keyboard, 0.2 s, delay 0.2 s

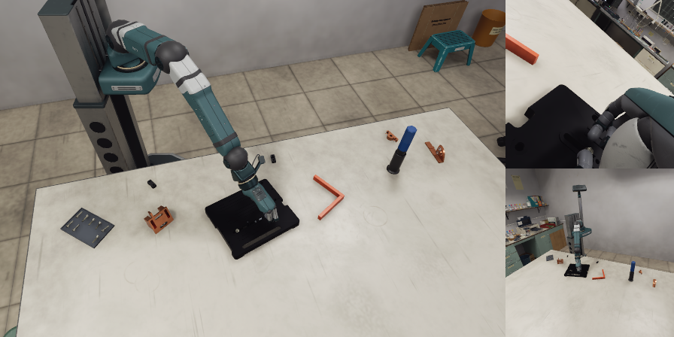R 56 1026 659, 14 99 0, 56 -8 -83, 6, tips 18 31 106, 18 63 108, 6 43 74. Base. Camera 1047, 0 76 65, 100 0 0

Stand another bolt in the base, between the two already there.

> a4 r14 s3
